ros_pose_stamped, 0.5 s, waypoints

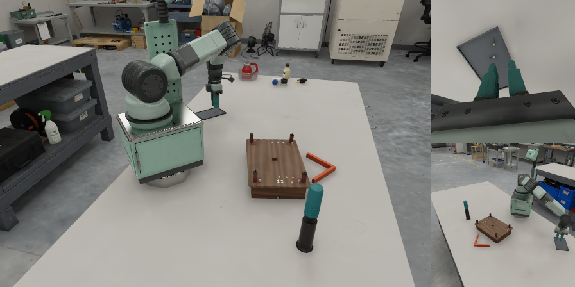R -358 406 66, 0 -1 -100, 99 -15 0, 21. Camera 920 -245 697, -76 39 -52, 46 89 -2
pose: {position: {x: -0.3576, y: 0.4060, z: 0.0658}, orientation: {x: 0.759, y: 0.651, z: -0.004, w: 0.001}}
gripper: {position: 0.0208}

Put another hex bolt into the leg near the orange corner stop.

pose: {position: {x: -0.3818, y: 0.4029, z: 0.0458}, orientation: {x: 0.727, y: 0.686, z: -0.002, w: -0.002}}
